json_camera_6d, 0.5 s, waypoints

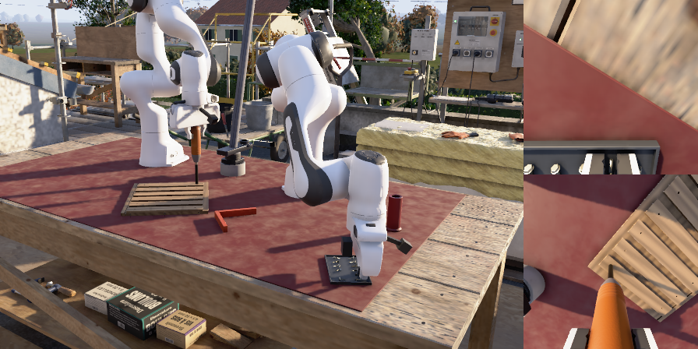R -233 -141 1849, -1 96 28, -69 20 -70, 35. L 239 229 1243, -1 96 27, -2 27 -96, 10. Camera 1341, 1 -96 -28
{"right": {"position": [-0.233, -0.141, 1.849], "rotation": [0.725, 0.201, -0.658, -0.689, 0.197, -0.698], "gripper": 0.035}, "left": {"position": [0.239, 0.229, 1.243], "rotation": [1.000, 0.013, -0.018, -0.021, 0.274, -0.961], "gripper": 0.010}}

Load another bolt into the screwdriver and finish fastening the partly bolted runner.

{"right": {"position": [-0.234, -0.157, 1.845], "rotation": [0.780, 0.184, -0.599, -0.626, 0.212, -0.750], "gripper": 0.025}, "left": {"position": [0.239, 0.230, 1.243], "rotation": [1.000, 0.013, -0.018, -0.021, 0.274, -0.961], "gripper": 0.000}}
